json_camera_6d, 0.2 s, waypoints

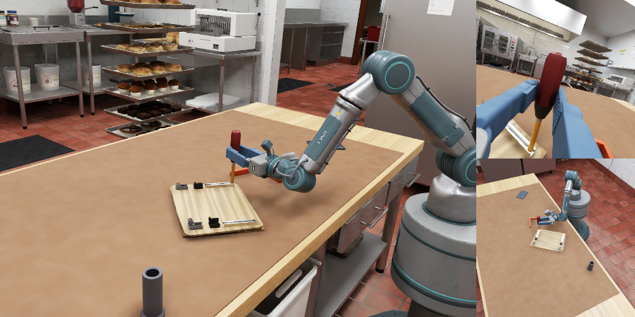R -1 -29 1375, -71 -36 61, 70 -22 68, 30. Base. Camera 609, 7 -93 -36
{"arm": {"position": [-0.001, -0.029, 1.375], "rotation": [0.109, -0.909, -0.402, 0.700, -0.217, 0.681], "gripper": 0.030}, "base": [0.000, 0.000, 0.000]}

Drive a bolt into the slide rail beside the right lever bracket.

{"arm": {"position": [-0.001, -0.027, 1.376], "rotation": [0.106, -0.912, -0.396, 0.700, -0.215, 0.681], "gripper": 0.000}, "base": [0.000, 0.000, 0.000]}
